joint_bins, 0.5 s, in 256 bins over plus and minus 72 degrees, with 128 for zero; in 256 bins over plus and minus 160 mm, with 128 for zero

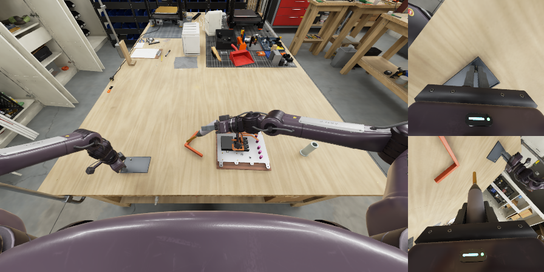R joints 79 52 -106 105 -11 10 107, 522 -12 230, 29 83 -49, -64 54 54, 36. L joints 75 69 -114 87 -51 -3 64, 407 433 20, 0 0 -100, 70 72 0, 8. Torso joints 787. Base. Head 0 55. Camera 128 1 727, 57 0 -82, 0 -100 0

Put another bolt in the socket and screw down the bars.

128 128 128 128 128 128 128 0 128 124 129 127 127 128 130 0 128 128 128 128 128 128
